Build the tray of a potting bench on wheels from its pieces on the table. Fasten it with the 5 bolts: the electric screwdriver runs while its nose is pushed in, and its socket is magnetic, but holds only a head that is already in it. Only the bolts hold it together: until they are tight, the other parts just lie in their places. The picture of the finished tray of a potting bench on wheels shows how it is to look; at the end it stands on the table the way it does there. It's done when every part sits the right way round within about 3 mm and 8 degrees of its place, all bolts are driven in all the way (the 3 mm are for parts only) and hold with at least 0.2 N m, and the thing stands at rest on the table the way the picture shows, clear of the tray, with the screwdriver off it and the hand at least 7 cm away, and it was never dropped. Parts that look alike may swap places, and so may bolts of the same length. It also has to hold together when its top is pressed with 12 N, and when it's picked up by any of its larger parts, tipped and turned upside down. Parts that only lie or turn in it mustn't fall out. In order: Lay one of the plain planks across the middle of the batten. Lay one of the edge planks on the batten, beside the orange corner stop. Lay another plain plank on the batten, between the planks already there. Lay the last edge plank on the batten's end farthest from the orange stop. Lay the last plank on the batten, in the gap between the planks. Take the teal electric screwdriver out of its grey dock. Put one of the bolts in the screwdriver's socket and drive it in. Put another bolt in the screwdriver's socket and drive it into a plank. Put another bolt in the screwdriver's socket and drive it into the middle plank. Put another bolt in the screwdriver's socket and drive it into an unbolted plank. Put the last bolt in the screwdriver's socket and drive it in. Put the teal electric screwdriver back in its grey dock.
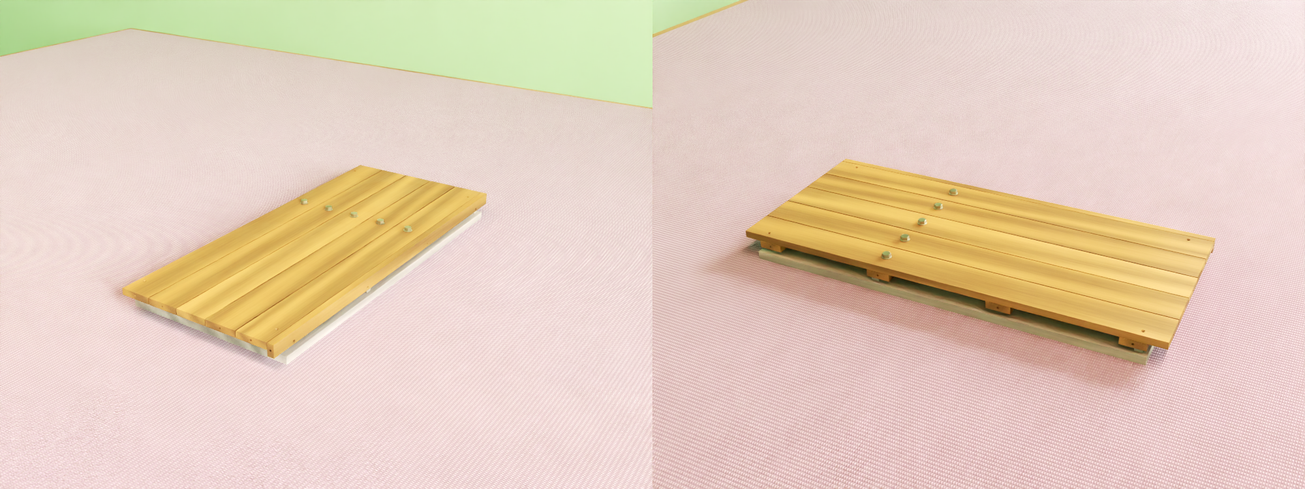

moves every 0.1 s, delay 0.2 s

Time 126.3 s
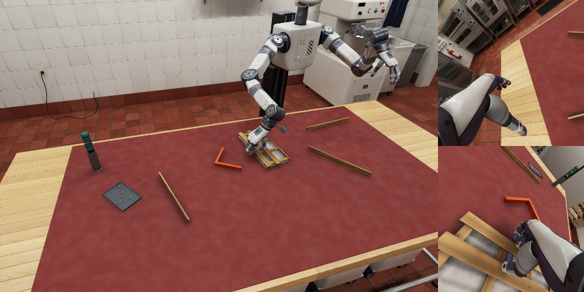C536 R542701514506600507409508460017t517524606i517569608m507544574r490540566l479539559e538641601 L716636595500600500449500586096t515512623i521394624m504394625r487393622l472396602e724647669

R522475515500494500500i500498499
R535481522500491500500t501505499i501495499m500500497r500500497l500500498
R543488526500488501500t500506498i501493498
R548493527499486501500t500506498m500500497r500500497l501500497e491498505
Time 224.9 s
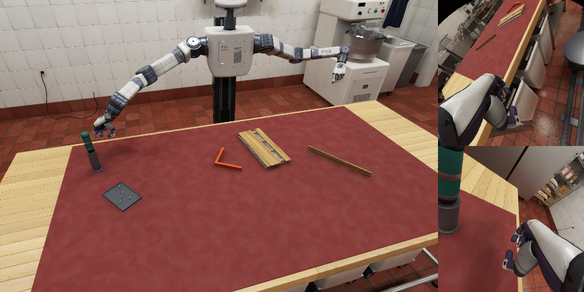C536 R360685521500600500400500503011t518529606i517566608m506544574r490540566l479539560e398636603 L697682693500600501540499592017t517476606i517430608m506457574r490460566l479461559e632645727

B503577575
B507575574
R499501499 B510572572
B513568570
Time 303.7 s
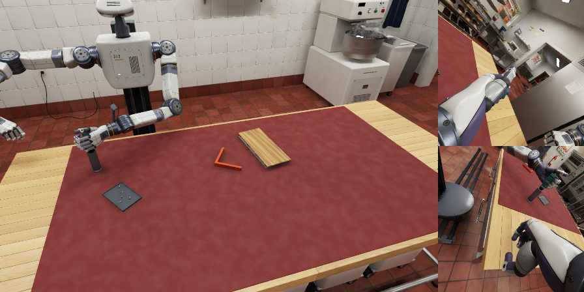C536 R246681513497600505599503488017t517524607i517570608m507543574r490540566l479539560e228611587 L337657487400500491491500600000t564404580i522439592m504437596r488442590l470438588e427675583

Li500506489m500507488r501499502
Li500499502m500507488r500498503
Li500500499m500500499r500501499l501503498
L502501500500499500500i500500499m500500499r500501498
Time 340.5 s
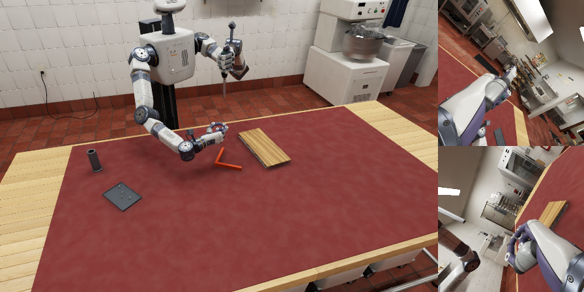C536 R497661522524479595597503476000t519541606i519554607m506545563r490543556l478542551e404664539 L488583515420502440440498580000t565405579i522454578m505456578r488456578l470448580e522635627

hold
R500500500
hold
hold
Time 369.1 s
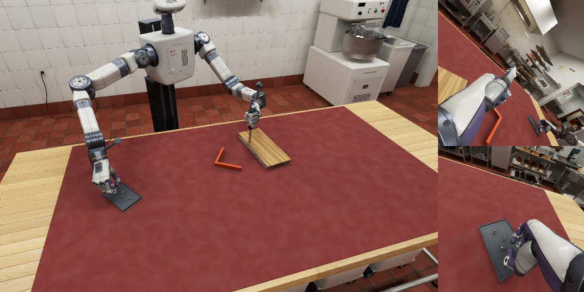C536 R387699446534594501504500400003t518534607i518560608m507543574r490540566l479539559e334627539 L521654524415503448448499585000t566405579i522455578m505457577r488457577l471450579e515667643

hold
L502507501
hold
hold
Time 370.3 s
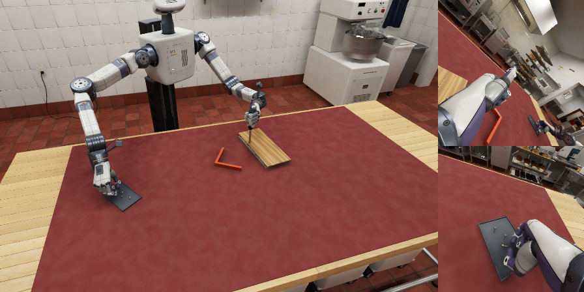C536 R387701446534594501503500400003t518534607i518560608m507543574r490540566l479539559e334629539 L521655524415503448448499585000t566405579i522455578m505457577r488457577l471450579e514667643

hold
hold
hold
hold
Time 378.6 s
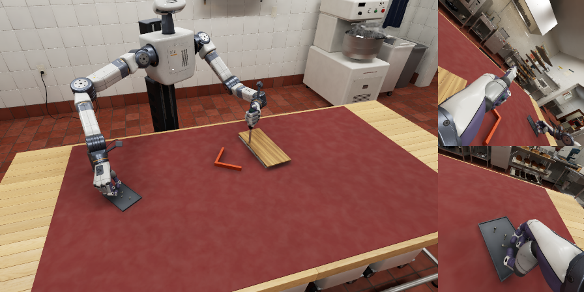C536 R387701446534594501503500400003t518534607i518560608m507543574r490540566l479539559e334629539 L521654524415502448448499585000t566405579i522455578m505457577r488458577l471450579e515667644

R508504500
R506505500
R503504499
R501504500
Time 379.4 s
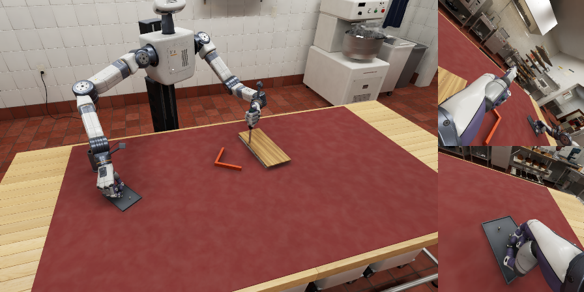C536 R390704446534594501503500400003t518534607i518560608m507543574r490540566l479539559e336632539 L521654524415502448448499585000t566405579i522455578m505457577r488458577l471450579e515667644

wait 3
R500501500
R500502500
R500503500
R500503500
R500503500t500501500i500499500
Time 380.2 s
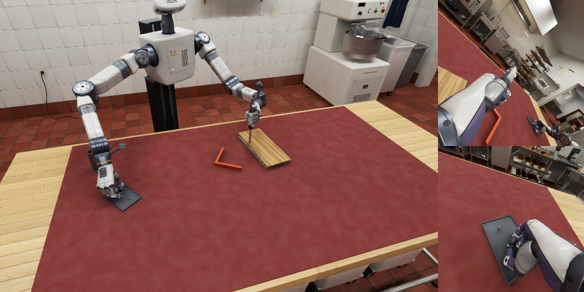C536 R390704446534594501503500400003t518534607i518560608m507543574r490540566l479539559e336632539 L521654524415502448448499585000t566405579i522455578m505457577r488458577l471450579e515667644

Rt500503499i501497499m500500499r500500499l500500499
Rt500506498i501495498m500500497r500500497l500500497
R500504500
Rm500500497r500500497l501500497
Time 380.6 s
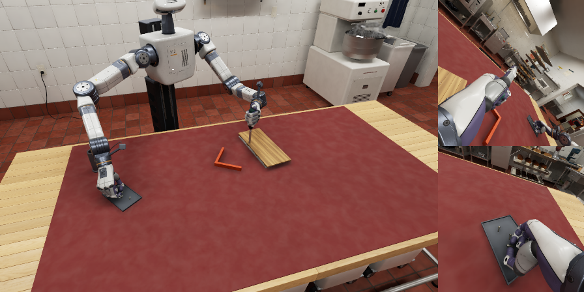C536 R390705446534594501503500400000t518536606i519558607m507543573r490540565l479539559e336633539 L521654524415502448448499585000t566405579i522455578m505457577r488458577l471450579e515667644

Ri500498500m500500497r500500497l501501498 L501501500
Rt500501500m500500497l501501498
R501503500t500501500i500498500m500500497r500500497l500500498
Rm500500497l500500498
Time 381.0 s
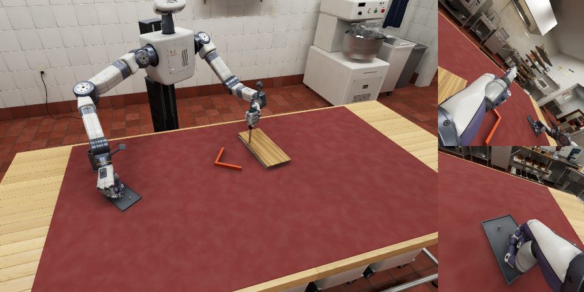C536 R390705446534594501503500400000t518540604i519555606m507543569r490540561l479540555e336633539 L521654524415502448448499585000t566405579i522455578m505457577r488458577l471450579e515667644

Rm500500497r500501497l500500498
R500504500t500500501i500500501m500501498l500501499
Ri500501501m500501500r500502500
Rt500501500i500499500m500500502r500501501l500500501
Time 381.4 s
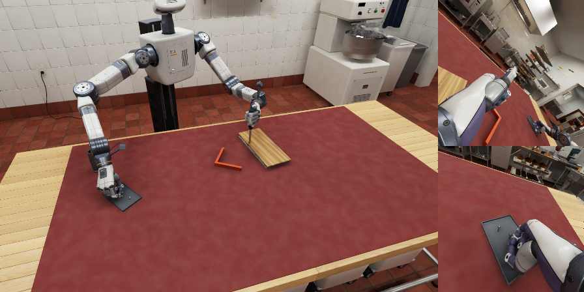C536 R390705446534594501503499400000t518540604i519554606m507543565r490541558l479540553e336633539 L521654524415502448448499585000t566405579i522455578m505457577r488458577l471450579e515667644

Rt500503499i500498499m500500501r500501500
Rm500501499r499501498l500501499
Rm500501498
Rm500501498
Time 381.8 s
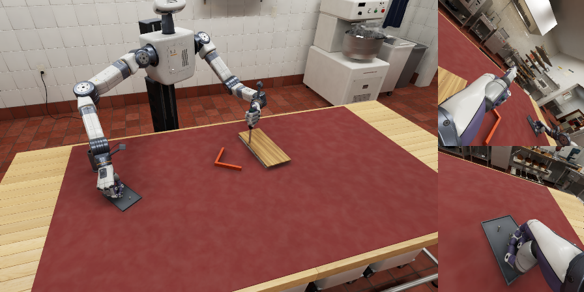C536 R390705446534594500503499400000t518540604i519554606m507544566r490542559l479540553e336633539 L521654524415502448448499585000t566405579i522455578m505457577r488458577l471450579e515667644

Rm500500498l500500499
Rr500500499
Re500513504
hold
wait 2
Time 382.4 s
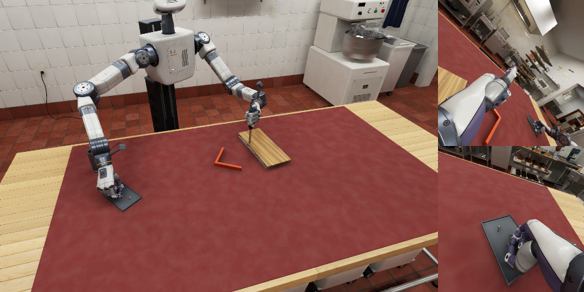C536 R390705446534594501503499400000t518540604i519554606m507545563r490543556l478541551e336634539 L521654524415502448448499585000t566405579i522455578m505457577r488458577l471450579e515667644

hold
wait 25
Rt499503499
hold
hold
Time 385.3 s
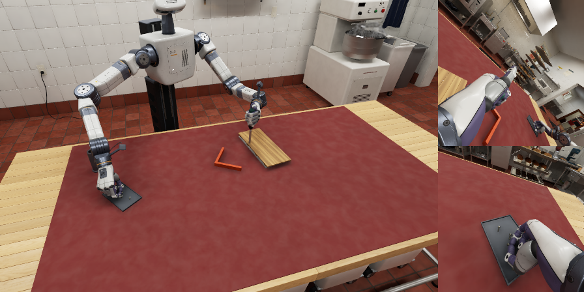C536 R390705446534594501503499400000t518541604i519554606m507545563r490543556l478541551e336636540 L521654524415502448448499585000t566405579i522455578m505457577r488458577l471450579e515667644

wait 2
L500501500
R500501501 L497499504497500498500
R500498501 L494497510493500495500
R500494501 L490497517490499493500
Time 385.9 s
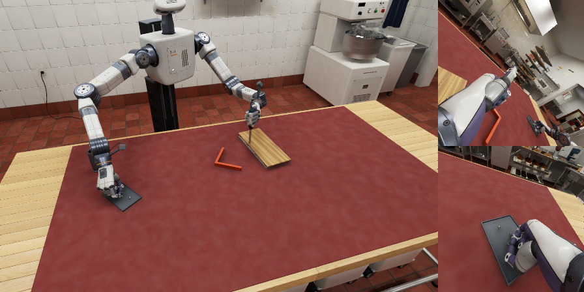C536 R390705446534594501503499400000t518541604i519554606m507545563r490543556l478541551e336636540 L521654525415502448448499585000t566405579i522455578m505457577r488458577l471450579e515667644

R500490500i500497499 L488499521487499492500
R500485500 L487501523486500491500l500501499
R500482501500499499500 L486503523486501490500r500500497
R503478503500498498500t501503499i501496499 L487504521487500491500
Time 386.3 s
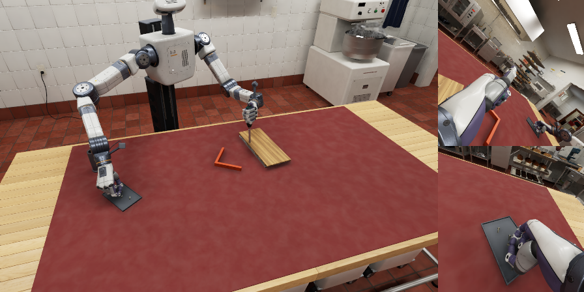C536 R390703446534594501503500400000t517541605i519554607m507545563r490543556l478541551e335634540 L517654531415501447448517584000t566405579i522455578m505457577r488458577l471450579e511674648

R507474505500497496500 L489505519488500492500e486513511
R515474511500496494500 L492504514491500493500r500500497
R521477516501495493500t500505498 L494503510493500494500
R525483520501495492500 L496503506
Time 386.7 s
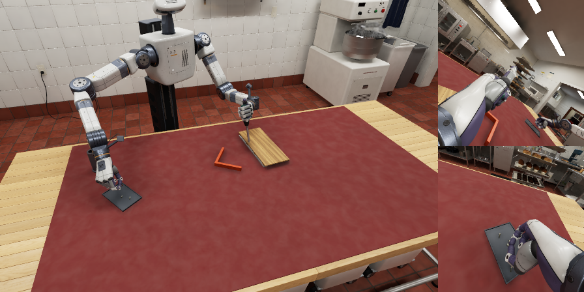C536 R391695447536593502505500400000t518540605i519554607m507545563r490543556l478541551e333628540 L513656538415501447450534580000t566405579i522455578m505457577r488458577l471451579e504681653

R525486521501495492500i500496498 L497502503498501498500r500500497
R524490521501495492500
R524492520501494492500 L499499500
R523494516502494492500t501504497 L500498499l500501499
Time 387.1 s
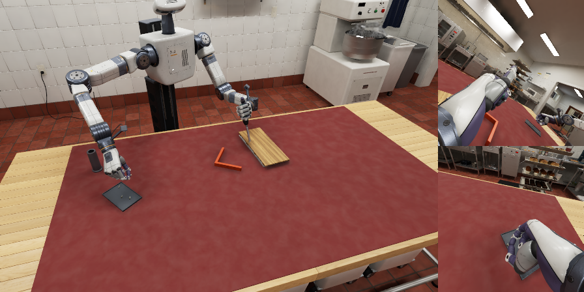C536 R402687455546589505513499401000t517541606i519554608m507545563r490543556l478541551e331620540 L511656541415502447452542577000t566405579i522455578m505458577r489458577l471451579e502682655

R522495514502495492500 L500496499
R520496512502495492500
R519496512501495493500 L499496500
R518495511501495493500 L500496501r500500497
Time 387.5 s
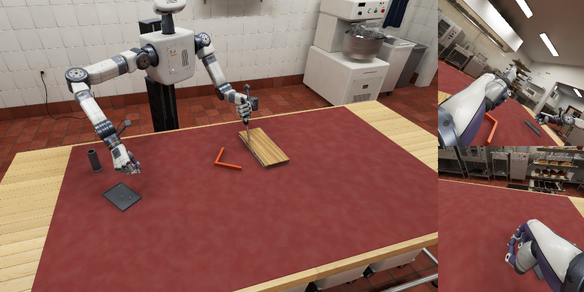C536 R411684461554583510520499402000t517541606i519553607m507545563r490543556l478541551e330617541 L511656541415502447452542578000t566405579i522455578m505458577r489459576l470451578e502682655

R516495511502495493500 L500494500
R515496510502495493500 L500494501
R515496510502496493500 L499493501499500499500e506498503
R515496510502496493500 L499494501e509497505
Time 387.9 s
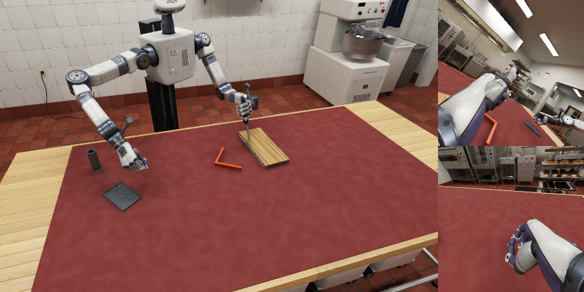C536 R417683465560578515525499403000t517541606i519553607m507545563r490543556l478541551e330620541 L511655541415501447452541578000t566405579i522455578m505458577r489459576l470451578e502682655

R514495511502495493500 L500493500
R514496511502495493500 L500493500
R514498512503495493500 L499491499
R515498511503496493500 L498491499501500500500e506498503
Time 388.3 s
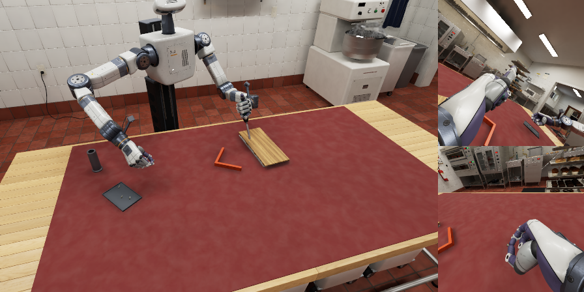C536 R424680470567571522532499405000t517541606i519553607m507545563r490543556l478541551e331625541 L511652541415501447453542577000t566405579i522455578m505458577r489459576l470451578e505681656

R515497510502495493500 L497489499
R516495510502495493500 L497488499501499500500
R517494511503495493500 L497484498501499500500
R517495512504495492500e507516501 L496482496502499500500
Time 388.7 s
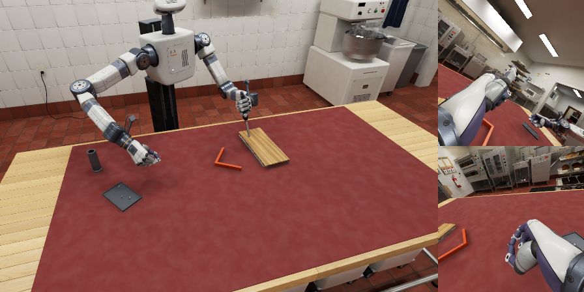C536 R429679474571565527537499407000t517541606i519553607m507545563r490543556l478541551e331632543 L510649541415501447452542578000t566405579i522455578m505458577r489459576l470451578e507680656

R517496513504494492500 L495480494502499501500
R518496514504493491500t502505498 L494477492503499501500
R519496514504493491500 L493474491504499502500
R521496515505493490500 L492469489505498502500
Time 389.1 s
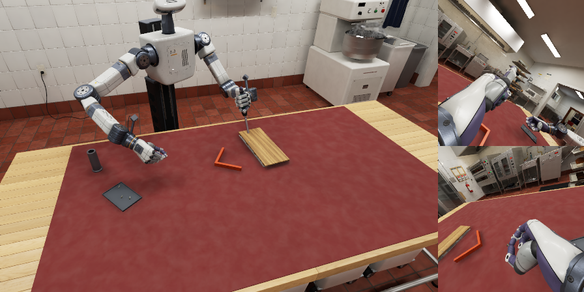C536 R437677480575555537545499411000t517541606i519553607m507545563r490543556l478541551e334639543 L509641539416501446450539578000t566405579i522455578m505458577r489459576l470451578e509678656

R523495516506493490500 L491467487505497503500e523481495
R524495516507493490500 L489465485506497504500e529473495
R525494516507492490500 L488464484507497504500
R526494516507492490500 L487464485507497504500
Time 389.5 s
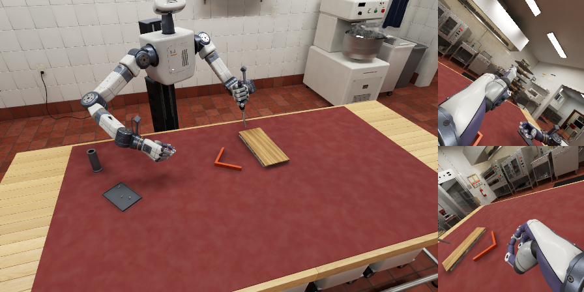C536 R446675486578542547553498415000t518541606i519553608m507545563r490543556l478541551e339649544 L505630534417501444447532579000t566405579i522455577m505458577r489459576l470451578e515673654

R526495517507492490500 L486463486507496505500
R526495517507492490500 L486463486508496505500e516469485
R527494518508492490500 L485462486508496505500e509471480
R528494519508492491500t500505497 L486463484507497505500
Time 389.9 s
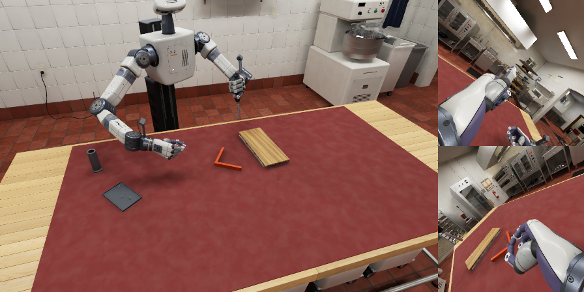C536 R455672492577528558561499420000t518541606i519553608m507545563r490543556l478541551e348657544 L501618529419502441443522579000t566405579i522455577m505458577r489459576l470451578e525661650

R529494520508492491500 L486463483507497505500
R530495521508492491500 L487464483506497505500
R531495521509492492500e528513500 L489466485505497504500
R532493523509492492500 L490469487505498503500
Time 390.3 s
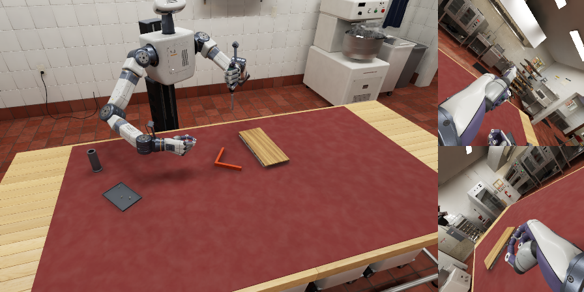C536 R467669500571510569570498428000t518541606i519554608m507545563r490543556l478541551e358665544 L495601522422502437438509578000t566405579i522455577m505458577r489459576l470451578e526651641

R532492524508493493500 L491470488504498503500
R534492524508493493500 L492474490
R536493522508494494500 L492478492502499501500
R537494522507494494500 L494482494e499484491
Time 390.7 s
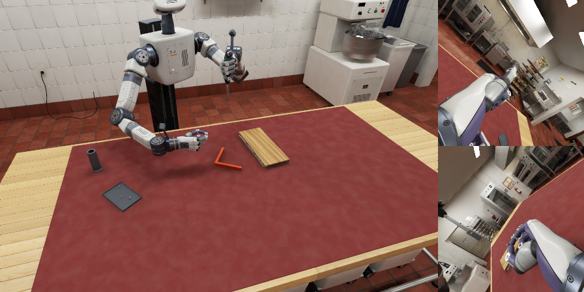C536 R479666510564494577577498436000t518541606i519554608m507545563r490543556l478541551e369670544 L491589516424501435435502576000t566405579i522455577m505458577r489459576l470451578e522643631

R537493525507495495500e530507504 L495485496
R533493525506496496500 L498492498
R529493522504497497500
R522495517502498498500
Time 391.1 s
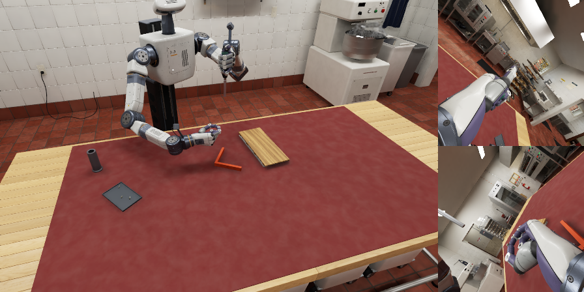C536 R493663519557482580581498442000t518541606i519554608m507545563r490543556l478541551e382674546 L489583514424502435435500576000t566405579i522455577m505458577r489459576l470451578e521637627

R517496513
R509497508
L499499500
R500499500
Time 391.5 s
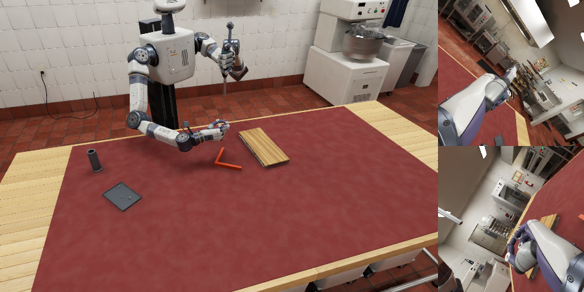C536 R502661525554478581583498444000t518541606i519554608m507545563r490543556l478541551e389675548 L489583514424502435435500576000t566405579i522455577m505458577r489459576l470451578e521636626

hold
hold
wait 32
R500500500501500498500 L500503500501499500500
R500500500504500494500 L500508499501497500500
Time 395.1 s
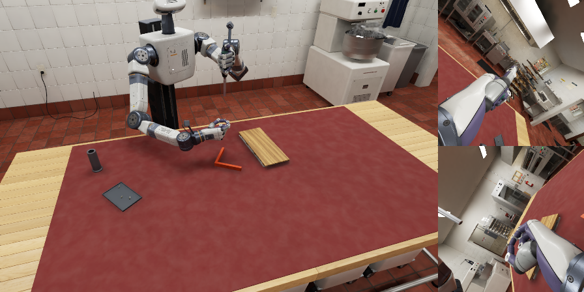C536 R502660525554478581583498444000t518541606i519553608m507545563r490543556l478541551e389675548 L489583514424502435435500576000t566405579i522455577m505458577r489459576l470451578e521636626

R499501501505500491500 L501515497500494499500
R499501501506500490500 L503519496500492499500
R499500501505500493500 L505522495500488499500e492519501
L505523495500485499500e491518501
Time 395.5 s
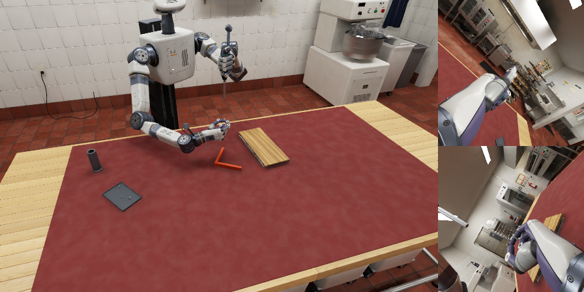C536 R502660525552470580582494444000t518541606i519553608m507545563r490543556l478541551e392678550 L489586513428502431431501572000t566405579i522455577m505458577r489459576l470451578e520639626

L505525495500482498500e490518501
L504524496500481498500e488517500
R500500500 L503526496501482499500e488515499
L502525495501483499500e488512498
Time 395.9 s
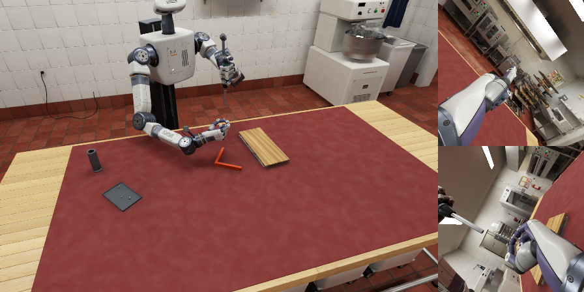C536 R502660525551465579582492444000t518541606i519553608m507545563r490543556l478541551e394679553 L492596511443502418418502557000t566405579i522455577m505458577r489459576l470451578e516646627

L503523495500486499500e493507499
L502521496500489499500e498504500
L502519498500493499500r500500497e502501502
L501515499e505499504
